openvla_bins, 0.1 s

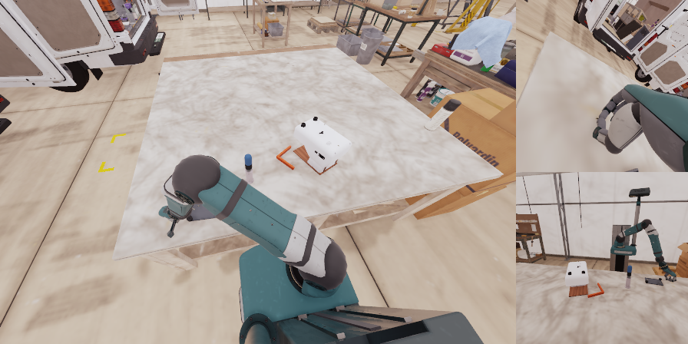R -402 228 820, -4 58 82, -91 -35 20, 0, tips 18 41 106, 19 54 107, 7 45 64. Base. Camera 800, 0 -59 -80

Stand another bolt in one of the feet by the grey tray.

131 124 124 130 128 126 0 128 128 128 128 128 128 128 128 128 128 128 128
